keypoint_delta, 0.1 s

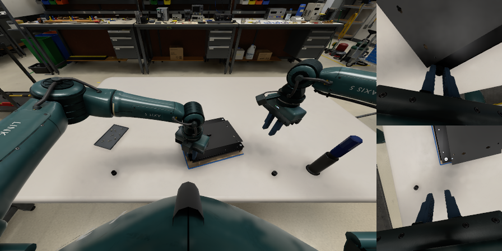R 300 358 339, 0 100 0, -28 0 96, 23. L 13 458 293, 0 100 0, 87 0 -49, 16. Base. Head 0 45. Camera 1288, 0 71 71, 100 0 0

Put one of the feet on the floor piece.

R500500500500500500500500500 L500502500486500508514500492 E501500
